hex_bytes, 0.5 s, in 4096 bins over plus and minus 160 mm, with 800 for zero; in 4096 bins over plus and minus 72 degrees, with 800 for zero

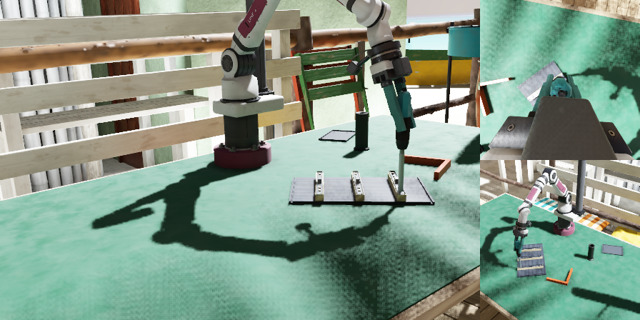R 337 223 1038, 23 93 -27, -76 -1 -65, 27. Camera 396, -1 26 96, 100 5 0

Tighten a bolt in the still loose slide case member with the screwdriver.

7AD6F97AE74A83F7B2FE8
